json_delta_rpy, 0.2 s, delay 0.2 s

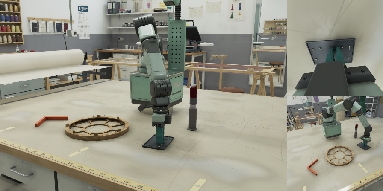R 452 274 19, 0 0 -100, 96 28 0, 11. Camera 1460 827 465, -83 -52 -22, -53 85 0

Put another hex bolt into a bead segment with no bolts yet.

{"arm": {"position": {"x": 0.7, "y": 0.2, "z": -1.6}}}
